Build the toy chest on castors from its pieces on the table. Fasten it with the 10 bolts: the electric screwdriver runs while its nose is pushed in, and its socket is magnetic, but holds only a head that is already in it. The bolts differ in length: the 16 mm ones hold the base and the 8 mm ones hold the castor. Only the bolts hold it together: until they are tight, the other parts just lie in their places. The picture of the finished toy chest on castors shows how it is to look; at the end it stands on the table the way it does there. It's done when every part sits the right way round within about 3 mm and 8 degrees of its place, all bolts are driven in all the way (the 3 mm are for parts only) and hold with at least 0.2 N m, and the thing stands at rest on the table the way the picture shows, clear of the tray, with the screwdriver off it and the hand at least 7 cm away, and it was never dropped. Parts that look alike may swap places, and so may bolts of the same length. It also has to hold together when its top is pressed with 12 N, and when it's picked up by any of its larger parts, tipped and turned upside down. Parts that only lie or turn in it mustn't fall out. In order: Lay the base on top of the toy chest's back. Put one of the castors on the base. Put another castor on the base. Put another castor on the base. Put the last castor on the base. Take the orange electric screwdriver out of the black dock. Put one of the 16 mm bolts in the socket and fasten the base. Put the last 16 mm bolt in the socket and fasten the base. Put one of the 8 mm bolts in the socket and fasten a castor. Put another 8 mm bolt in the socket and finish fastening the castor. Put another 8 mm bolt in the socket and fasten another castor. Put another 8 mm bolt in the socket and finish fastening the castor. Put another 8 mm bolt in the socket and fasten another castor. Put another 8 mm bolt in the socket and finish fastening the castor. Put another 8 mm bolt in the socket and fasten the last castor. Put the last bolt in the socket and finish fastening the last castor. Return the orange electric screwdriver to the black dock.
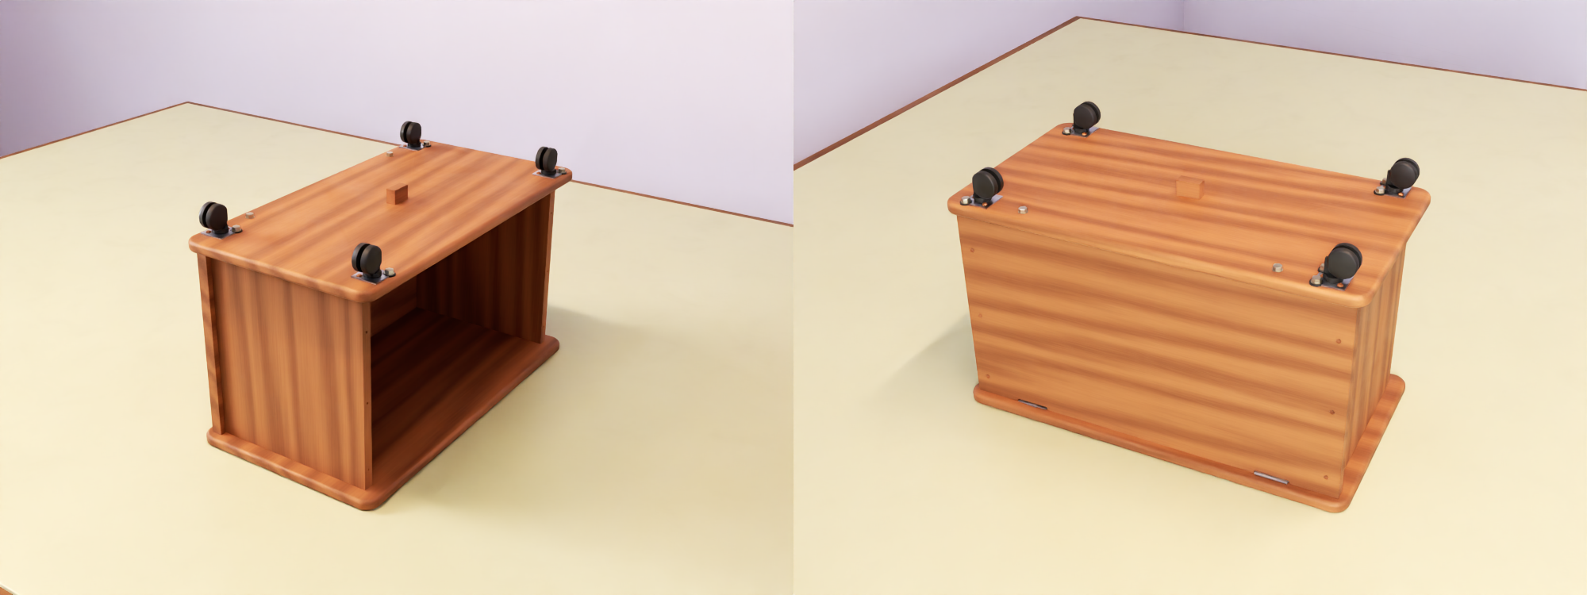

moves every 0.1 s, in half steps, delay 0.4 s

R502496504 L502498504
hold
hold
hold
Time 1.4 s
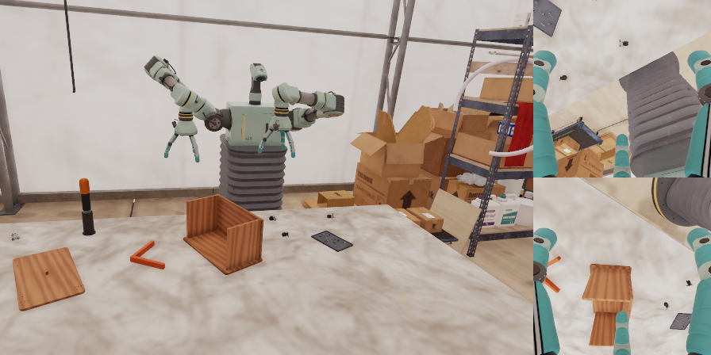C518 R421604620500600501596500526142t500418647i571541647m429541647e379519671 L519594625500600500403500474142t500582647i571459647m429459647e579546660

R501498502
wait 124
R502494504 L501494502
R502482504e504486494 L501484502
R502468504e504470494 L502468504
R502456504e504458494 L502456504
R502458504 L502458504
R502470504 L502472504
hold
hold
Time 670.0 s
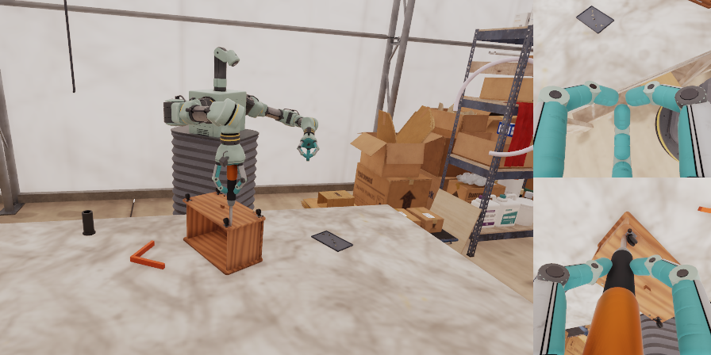C518 R479601518505600500420504560022t500479644i516508644m485510644e425552565 L561619695493559420408466483010t500513633i511493633m489494632e542586808

hold
hold
hold
hold
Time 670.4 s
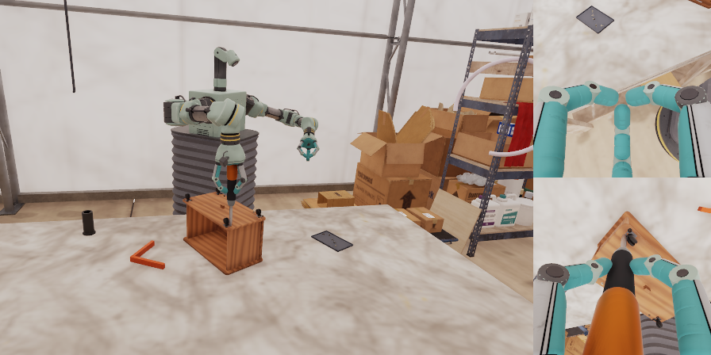C518 R479601518505600500420504560022t500479644i516509644m485510644e425552565 L561619695493559420408466483010t500513633i511493633m489494632e542586808

hold
hold
hold
hold
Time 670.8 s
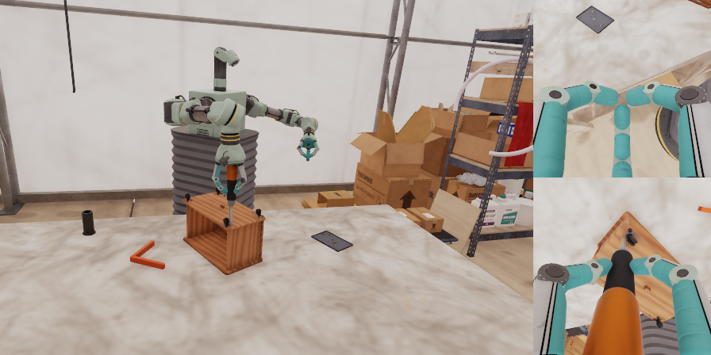C518 R479601518505600500420504560022t500479644i516509644m485510644e426552565 L561619695493559420408466483010t500513633i511493633m489494632e542586808

hold
hold
hold
hold
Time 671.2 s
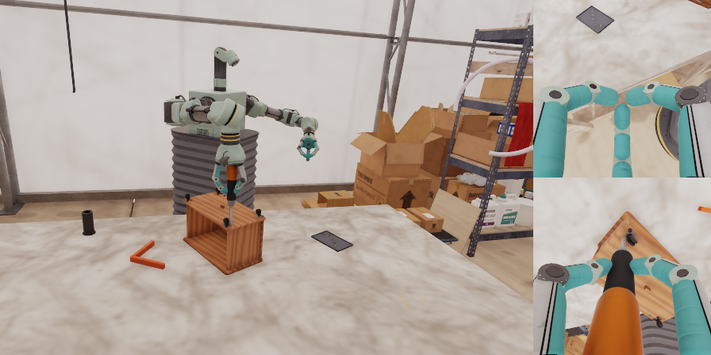C518 R479601518505600500420504560022t500479644i516509644m485510644e426552565 L561619695493559420408466483010t500513633i511493633m489494632e542586808

hold
R489546494
R491530495503502501500
R493512499502502499500
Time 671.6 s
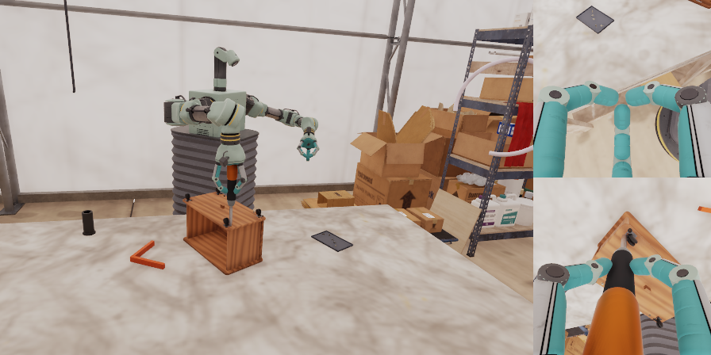C518 R479601518505600500420504560022t500479644i516509644m485510644e426552565 L561619695493559420408466483010t500513633i511493633m489494632e542586808

R494496500
R494484502499500498500
R495484504
R496488506
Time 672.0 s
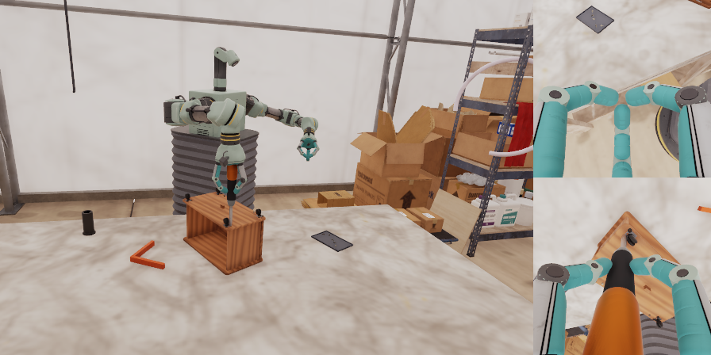C518 R479601518505600500421504561022t500479644i516509644m485510644e426551565 L561619695493559420408466483010t500513633i511493633m489494632e542586808

R496492506
R498486505
R498482505
R498478505
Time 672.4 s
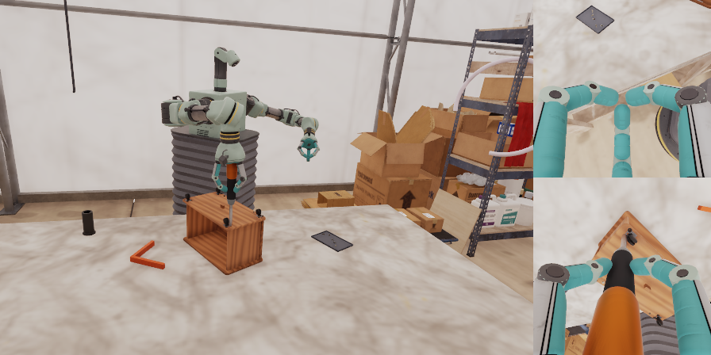C518 R479600518505600500421504561022t500479644i516509644m484510644e424551565 L561619694493560420408466483010t500513633i511493633m489494632e542586808

hold
hold
hold
hold
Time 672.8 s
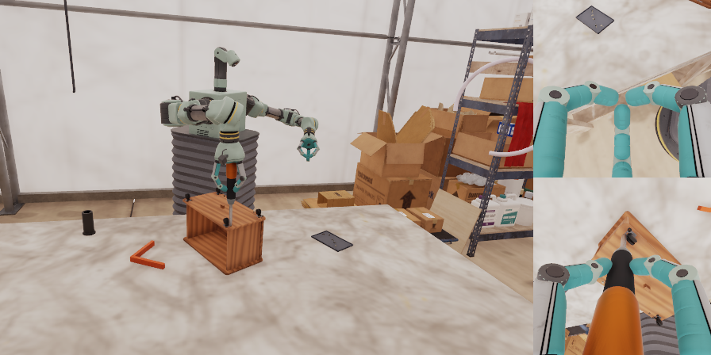C518 R479600518506600500421505561022t500479644i516509644m484510644e423551565 L561619694493560420408466483010t500513633i511493633m489494632e542586808

hold
hold
hold
hold
hold
